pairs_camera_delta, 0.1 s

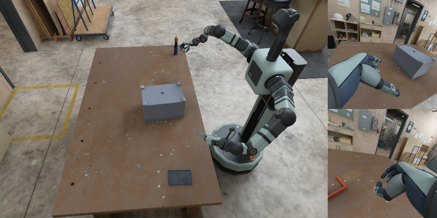R 156 -488 1738, -48 80 37, -77 -58 25, 5, tips 14 26 91, 15 52 92, 5 36 62, -8 34 55. L 254 141 1190, -7 -31 95, 100 -8 5, 61, tips 12 10 103, 13 -89 104, 6 -37 62, -9 -34 55. Base. Camera 1251, 0 -67 -75

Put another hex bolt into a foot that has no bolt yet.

R: position x=+0 y=+0 z=+0 grip=-1 thumb thumb_x=+0 thumb_y=+0 thumb_z=+0 index index_x=+0 index_y=+0 index_z=+0 middle middle_x=+0 middle_y=+0 middle_z=+0 ring ring_x=+0 ring_y=+0 ring_z=-1 | L: position x=+0 y=+0 z=+0 rotation rx=-0.1 ry=+0.0 rz=+0.1 grip=-1 thumb thumb_x=+0 thumb_y=-1 thumb_z=+1 index index_x=+0 index_y=+0 index_z=+0 middle middle_x=+0 middle_y=+0 middle_z=+0 ring ring_x=+0 ring_y=+0 ring_z=+0 | base forward=+10 left=+31 turn_left=-6.4
